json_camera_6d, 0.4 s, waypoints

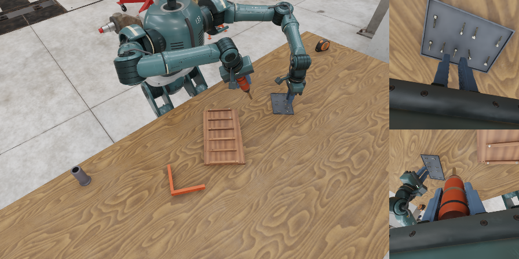R 189 -182 916, 43 33 84, -89 29 34, 36. L 459 -146 1140, 7 64 76, 1 -77 64, 17. Base. Camera 851, -7 -64 -76
{"right": {"position": [0.189, -0.182, 0.916], "rotation": [0.131, 0.900, -0.415, -0.894, 0.288, 0.343], "gripper": 0.036}, "left": {"position": [0.459, -0.146, 1.140], "rotation": [-0.997, 0.034, 0.064, 0.015, -0.767, 0.641], "gripper": 0.017}, "base": [0.000, 0.000, 0.000]}

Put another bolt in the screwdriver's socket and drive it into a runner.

{"right": {"position": [0.189, -0.182, 0.916], "rotation": [0.131, 0.901, -0.414, -0.893, 0.288, 0.345], "gripper": 0.000}, "left": {"position": [0.459, -0.145, 1.141], "rotation": [-0.997, 0.027, 0.068, 0.023, -0.768, 0.640], "gripper": 0.010}, "base": [0.000, 0.000, 0.000]}
